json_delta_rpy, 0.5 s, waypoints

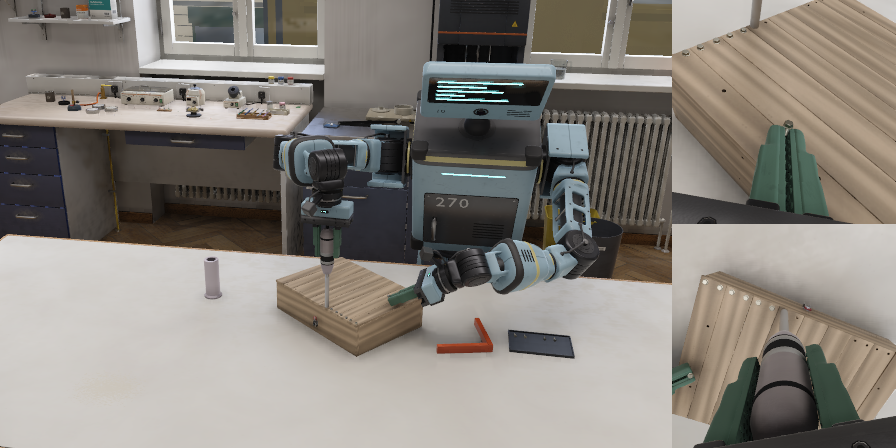R 582 -332 988, 0 0 -100, -8 -100 0, 33. L 545 -175 860, -7 -86 -51, -100 8 1, 2. Base. Camera 2054 -69 1643, -92 -15 -37, -17 99 1

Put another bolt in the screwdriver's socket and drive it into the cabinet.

{"right": {"position": {"x": 0.1, "y": -0.5, "z": -4.1}, "rotation": {"roll": 0.0, "pitch": 0.2, "yaw": -0.5}, "grip": 0.00}, "left": {"position": {"x": 0.8, "y": -0.4, "z": -8.8}, "rotation": {"roll": 0.0, "pitch": 0.0, "yaw": -0.5}, "grip": 0.00}}
